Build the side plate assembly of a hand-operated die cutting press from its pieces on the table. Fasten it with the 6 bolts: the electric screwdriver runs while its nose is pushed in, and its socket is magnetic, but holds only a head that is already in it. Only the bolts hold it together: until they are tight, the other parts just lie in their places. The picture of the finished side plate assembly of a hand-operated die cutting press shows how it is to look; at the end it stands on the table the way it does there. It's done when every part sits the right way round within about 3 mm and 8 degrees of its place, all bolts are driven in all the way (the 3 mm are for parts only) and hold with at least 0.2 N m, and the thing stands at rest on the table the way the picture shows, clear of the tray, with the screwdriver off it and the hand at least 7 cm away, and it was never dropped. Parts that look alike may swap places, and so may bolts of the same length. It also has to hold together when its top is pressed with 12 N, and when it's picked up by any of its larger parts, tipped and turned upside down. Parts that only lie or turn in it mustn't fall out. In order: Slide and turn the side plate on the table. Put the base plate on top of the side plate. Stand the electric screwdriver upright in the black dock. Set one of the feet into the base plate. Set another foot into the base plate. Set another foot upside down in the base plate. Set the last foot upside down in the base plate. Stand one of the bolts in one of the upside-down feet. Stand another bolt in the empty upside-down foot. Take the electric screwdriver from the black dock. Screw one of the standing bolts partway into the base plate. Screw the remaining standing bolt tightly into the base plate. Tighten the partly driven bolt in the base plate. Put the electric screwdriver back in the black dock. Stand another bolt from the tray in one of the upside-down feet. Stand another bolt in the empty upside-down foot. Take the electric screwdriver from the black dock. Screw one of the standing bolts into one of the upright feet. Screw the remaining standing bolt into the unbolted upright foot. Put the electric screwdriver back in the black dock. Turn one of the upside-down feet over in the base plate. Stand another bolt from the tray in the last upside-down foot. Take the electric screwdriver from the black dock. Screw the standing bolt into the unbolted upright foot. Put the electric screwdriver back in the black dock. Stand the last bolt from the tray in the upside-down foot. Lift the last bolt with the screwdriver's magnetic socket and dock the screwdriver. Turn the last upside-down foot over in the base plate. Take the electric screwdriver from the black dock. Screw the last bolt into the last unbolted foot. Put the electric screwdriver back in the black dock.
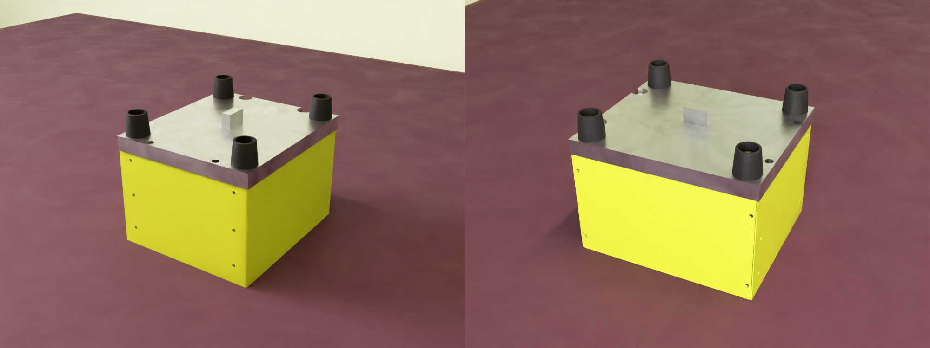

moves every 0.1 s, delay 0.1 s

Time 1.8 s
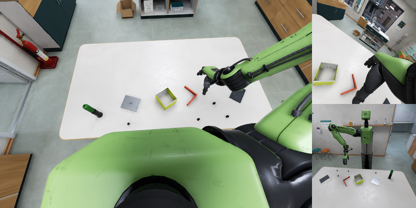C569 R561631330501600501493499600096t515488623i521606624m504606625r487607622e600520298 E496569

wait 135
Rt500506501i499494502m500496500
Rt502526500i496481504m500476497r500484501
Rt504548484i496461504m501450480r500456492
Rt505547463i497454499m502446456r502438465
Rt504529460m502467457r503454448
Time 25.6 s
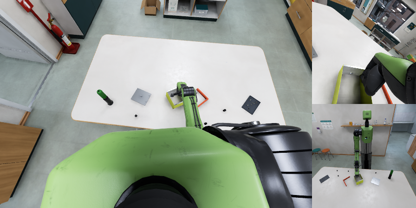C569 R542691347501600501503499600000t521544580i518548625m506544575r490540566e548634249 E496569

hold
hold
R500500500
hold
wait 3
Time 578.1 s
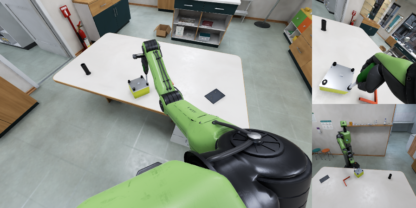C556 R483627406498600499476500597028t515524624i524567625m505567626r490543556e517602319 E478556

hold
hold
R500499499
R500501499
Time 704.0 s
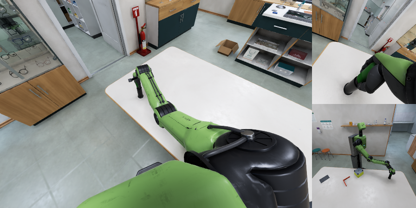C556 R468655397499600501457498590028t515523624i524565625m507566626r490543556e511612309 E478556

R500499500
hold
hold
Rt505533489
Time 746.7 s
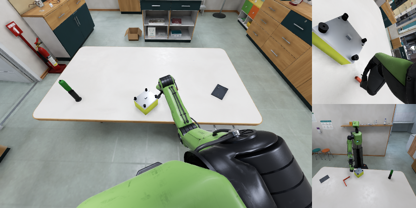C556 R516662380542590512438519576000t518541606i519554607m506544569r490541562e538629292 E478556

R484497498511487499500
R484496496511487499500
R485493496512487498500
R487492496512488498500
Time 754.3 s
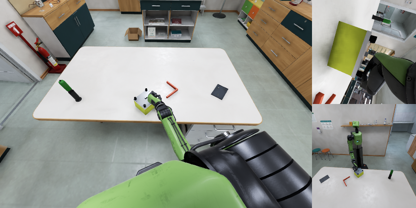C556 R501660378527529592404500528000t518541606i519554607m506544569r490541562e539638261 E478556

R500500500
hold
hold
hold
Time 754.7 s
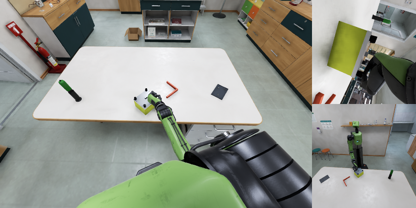C556 R501660378527529592404500529000t518541606i519554607m506544569r490541562e539638260 E478556

hold
hold
hold
hold
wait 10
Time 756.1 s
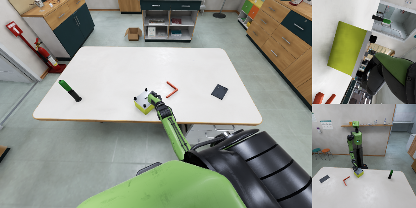C556 R501660378527529592404500529000t518541606i519554607m506544569r490541562e539638260 E478556

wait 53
Rt500499500i500501500
Rt500498500i500502500
Rt500496500i500504500
Rt500492500i499507500m500500502r500500502
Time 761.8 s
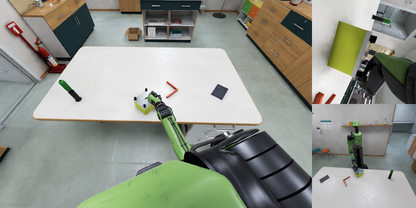C556 R501660378527529592404500529000t518540606i519556607m506544569r490541562e539638260 E478556

Rr500499503
Rm500499503r500499503
Rt500497501m500500502r500500502
R500499502501500499500m500500502
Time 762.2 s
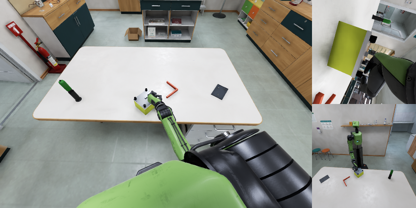C556 R501660378527529592404500529005t518533606i518562607m506543572r490540565e539638260 E478556

R501499504503499499500i500501500m500501502r500500501
R502499507506499499500
R502499509507499498500
R501499509506499498500
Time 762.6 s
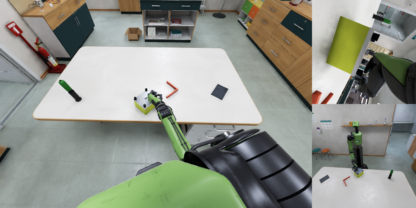C556 R501659380527523593404499528007t518531607i518563608m506544574r490540566e540638262 E478556

R501499506505499498500
hold
R500500501501500500500
R500500500
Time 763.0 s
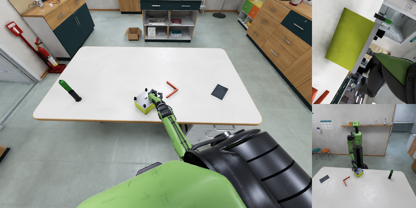C556 R502659382527517595404500527007t518531607i518563608m506544574r490540566e540637263 E478556

Rt500505500i501495500
hold
R500500500i500495500
Ri500495500
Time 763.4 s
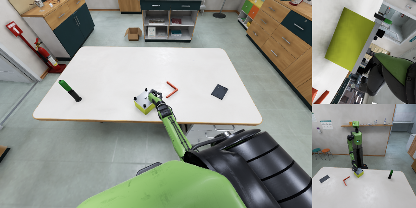C556 R502659382527517595404500527001t518535607i519559608m506544574r490540566e540637264 E478556

Ri500495500
Rt500501500i501495500
Rt500502500i501496500
Rt500503500
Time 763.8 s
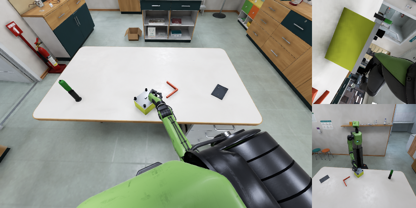C556 R502659382527517595404500527000t518537607i519553608m507544574r490540566e540637264 E478556

Rt500504500i500498500
Rt500505500
R500500499t500501499i500499499
R500500498t500502498i500497498m500500498r500500498
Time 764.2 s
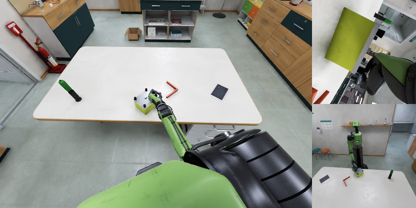C556 R502659382527517595404500527000t518540607i519552609m507544574r490540566e540637264 E478556

R499499497m500500497
R498499497m500500497r500500497
R499500497m500500498r500501498
Rm500500498r500501498
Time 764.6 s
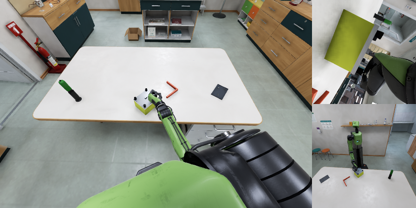C556 R501658381526517595404500527000t517540606i519551608m507544571r490540563e540637263 E478556

R500500499
R499500499500500500500
R499500498
hold
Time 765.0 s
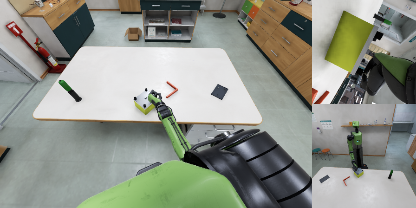C556 R501658381526517595404500527000t517540606i519551608m507544570r490541562e540637262 E478556

R500500499
R500500499
hold
hold
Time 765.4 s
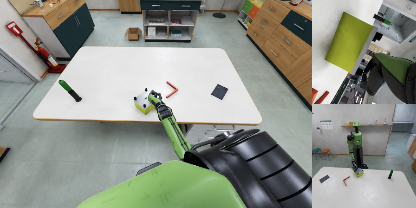C556 R501658380526517595404500527000t517540606i519551608m507544570r490541562e540638262 E478556

hold
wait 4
R500499500
R500496500
R500494500498500500500
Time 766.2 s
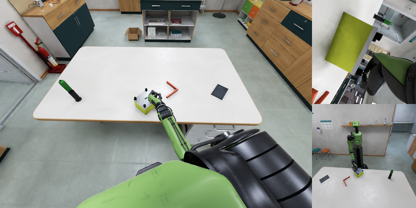C556 R501658380526517595404500527000t517540606i519551608m507544570r490541562e540638261 E478556

R500492500496501501500
R500491500492502503500
R499492500488502504500
R499493499485503505500
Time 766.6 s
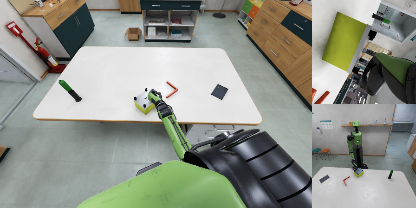C556 R501656380527524593404500528000t517540606i519551608m507544570r490541562e540637262 E478556

R499494498484504505500
R500494497484505506500
R499494497483506506500
R499495497483507506500
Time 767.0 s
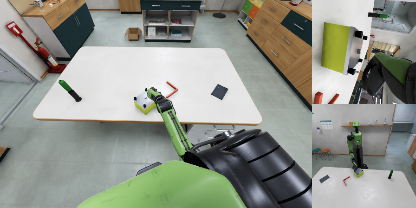C556 R501654379530546584406499534000t517540606i519551608m507544570r490541562e539637265 E478556

R499495498485508507500
R500495498486508507500
R500495498487507506500
R499495498491506504500
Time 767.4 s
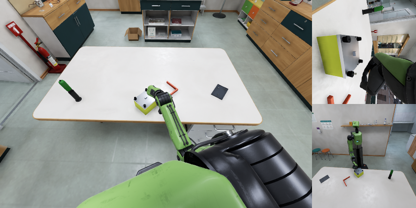C556 R501653377532567567410499544000t517540606i519551608m507544570r490541562e536636272 E478556

R499497499494504503500
hold
hold
hold
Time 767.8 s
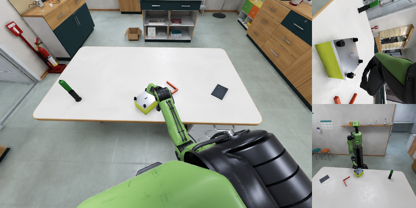C556 R501652376533574558413500550000t517540606i519551608m507544570r490541562e535635275 E478556

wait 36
R500500499501499500500
R500501499502498499500
R499502499505496498500
R499503498508494496500
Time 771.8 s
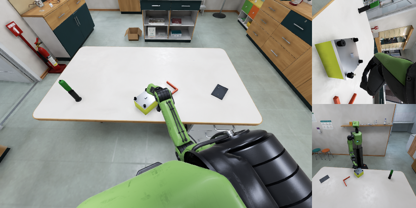C556 R501652376533573560413499549000t517540606i519551608m507544570r490541562e535635274 E478556

R499504497511493494500
R500505498514492494500
R500505498515492494500
R499505497516493494500
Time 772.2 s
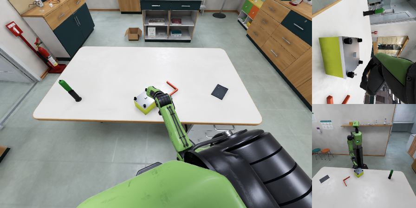C556 R500653376531560573408499540000t517540606i519551608m507544570r490541562e537637268 E478556

R498505497516494494500
R499506497516494494500
R499505497517495494500
R500506497516496495500
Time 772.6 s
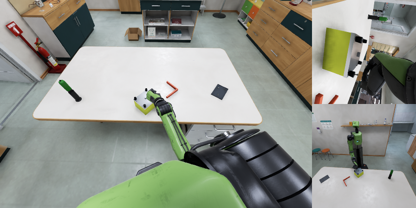C556 R500654376528539588405500530000t517540606i519551608m507544570r490541562e538638260 E478556

R500506497513498496500
R499507497509499498500
R499508498505499499500
R500509499502500499500
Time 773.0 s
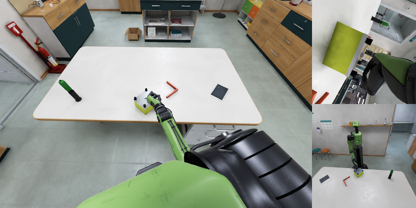C556 R500656375526519595404500526000t517540606i519551608m507544570r490541562e539638256 E478556

R500507501
R500505502
R500502503500500500500
R500501503
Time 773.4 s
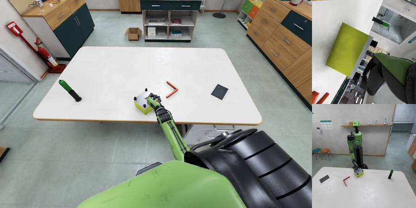C556 R500659375526518595403500526000t517540606i519551608m507544570r490541562e539638256 E478556

R500499503
R501499502
R501500502
hold
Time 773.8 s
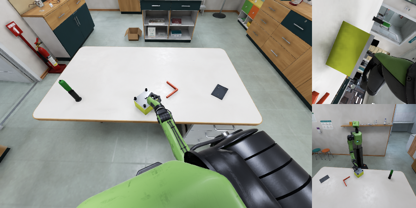C556 R500659376526517595404500526000t517540606i519551608m507544570r490541562e539638257 E478556

R500499501
R500499501
hold
R500500501
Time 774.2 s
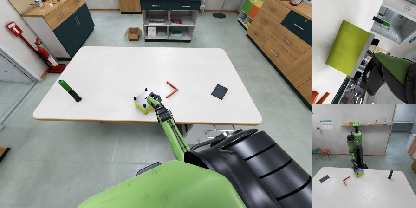C556 R500659376526517595404500526000t517540606i519551608m507544570r490541562e539638258 E478556

hold
hold
hold
hold
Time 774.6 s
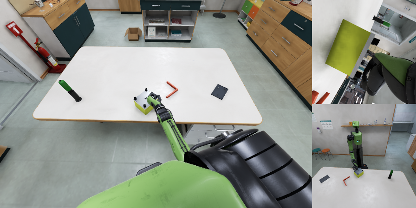C556 R500659377526517595404500526000t517540606i519551608m507544570r490541562e539638258 E478556

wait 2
R500499500
R500497500
R500494499499500500500
R500492499497500501500
R500492499493501502500
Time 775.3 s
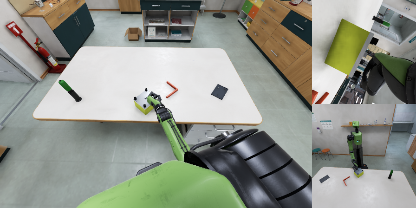C556 R500657377526518595404500526000t517540606i519551608m507544570r490541562e539638258 E478556

R500492500489502503500
R499493501486503505500
R499494501484504505500
R500495501483505505500
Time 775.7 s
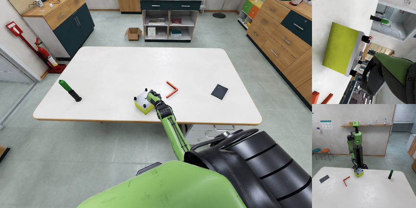C556 R500655376527533590404499529000t517540606i519551608m507544570r490541562e539638260 E478556

R501494501484506506500
R501495500484507507500
R500494500484508507500
R500494500485508506500
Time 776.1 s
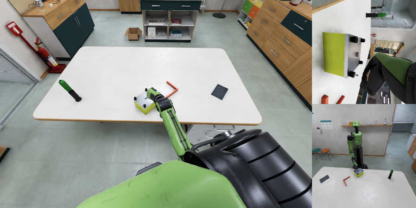C556 R500654376530556577407499537000t517540606i519551608m507544570r490541562e537637266 E478556

R501495501487508506500
R501497501490507505500
R500498500493505503500
R500499499
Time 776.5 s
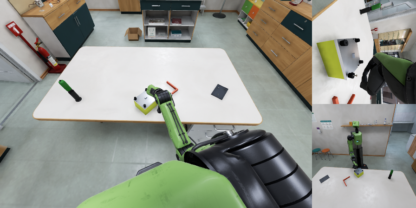C556 R501652376532572561412499548000t517540606i519551608m507544570r490541562e535636273 E478556

hold
R500500500500500500500
hold
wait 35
R500500501501499500500
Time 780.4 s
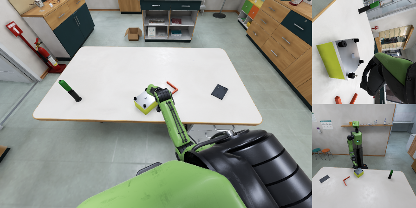C556 R501652375533574559413499549000t517540606i519551608m507544570r490541562e535635274 E478556

R500501502503498499500
R500502502506496497500
R501502504510494495500
R501502505513493494500
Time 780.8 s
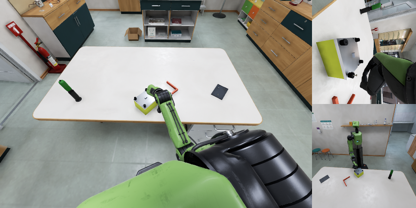C556 R501652377532569565411499546000t517540606i519551608m507544570r490541562e536636273 E478556

R501504504514493493500
R500505504515493493500
R501505505516494494500
R501504505516494494500
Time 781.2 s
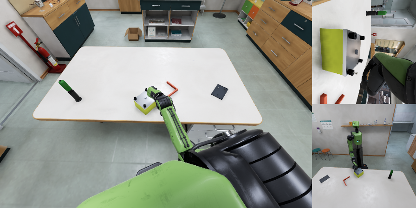C556 R501653379530551581407499536000t517540606i519551608m507544570r490541562e538637268 E478556

R501505504517495494500
R501505504516496495500
R501506503515497495500
R501507503512498496500
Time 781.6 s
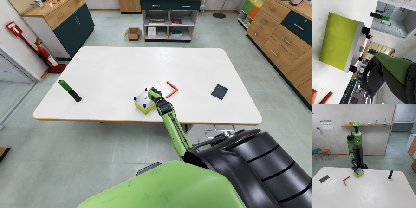C556 R502654382528528592404499529000t517540606i519551608m507544570r490541562e540637264 E478556

R501508502508499498500
R501507502504499499500
R501507501
R500506500
